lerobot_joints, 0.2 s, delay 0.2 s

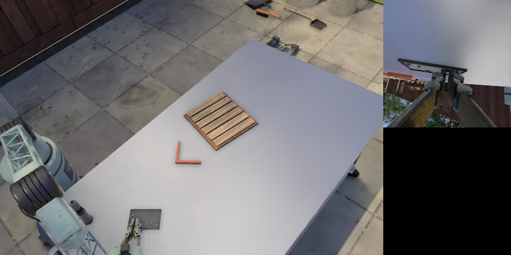R joints 69 61 88 34 90 19, 434 -519 27, 26 87 -43, -96 29 0, 6. Torso joints 10. Base. Camera 623 -1182 1404, 13 61 -78, 94 -33 -10
{"j1.pos": 68.8, "j2.pos": 61.2, "j3.pos": 87.9, "j4.pos": 34.1, "j5.pos": 90.0, "j6.pos": 18.6, "grip.pos": 3, "t1.pos": 10.1, "forward.pos": 0.0, "left.pos": 0.0, "turn_left.pos": 0.0}

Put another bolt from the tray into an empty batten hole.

{"j1.pos": 66.2, "j2.pos": 56.9, "j3.pos": 90.4, "j4.pos": 34.8, "j5.pos": 87.4, "j6.pos": 20.3, "grip.pos": 0, "t1.pos": 10.2, "forward.pos": 0.1, "left.pos": 0.0, "turn_left.pos": 0.0}
